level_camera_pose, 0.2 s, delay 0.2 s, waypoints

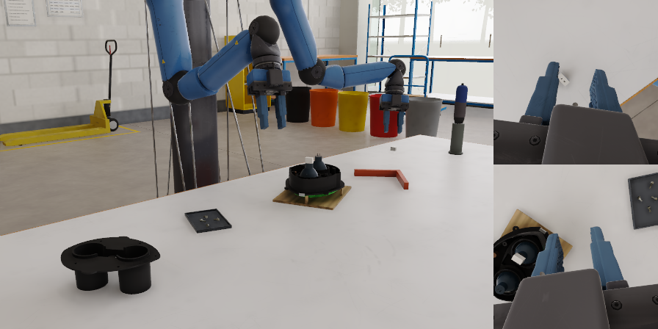R 58 183 1074, 7 92 -39, -94 -6 -33, 32. L 518 309 1651, -9 92 -39, -99 -5 11, 36. Base. Camera 389, 0 25 97, 100 1 0
R515546518507592461406494467032 L629577663491592461401495511036 B500500500

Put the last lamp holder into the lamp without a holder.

R514546518508592462405495468032 L632579665473591468421499562036 B500500499
